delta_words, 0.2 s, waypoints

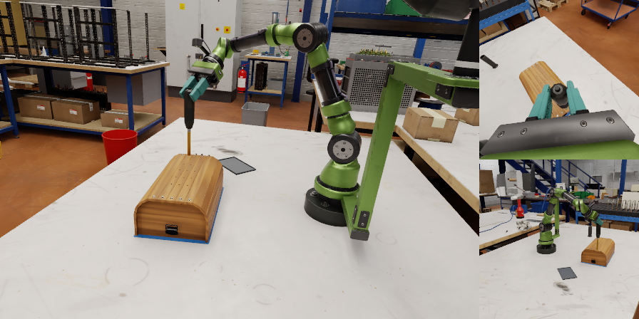R -141 183 962, -44 61 -66, -83 0 56, 31. Camera 493, 2 37 93, 100 -7 0

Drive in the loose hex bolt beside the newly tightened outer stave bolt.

R down 1 tipaway 0 close 31
